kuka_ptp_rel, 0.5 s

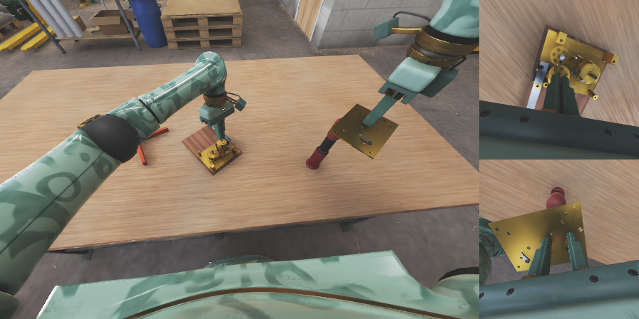R joints 130 70 -102 120 -116 121 -29, 417 -325 263, 0 0 -100, 61 -79 0, 25. L joints 82 1 -69 53 117 -127 -41, 562 27 71, -22 -1 -98, -69 70 15, 2. Torso joints 247. Base. Camera 175 -6 507, 54 -5 -84, -9 -100 0

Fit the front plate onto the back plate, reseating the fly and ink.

R: GRIP(0.0)
L: PTP_REL {A1 -0.47, A2 -0.06, A3 -0.03, A4 0.02, A5 -0.67, A6 0.52, A7 -0.31}
L: GRIP(0.0)
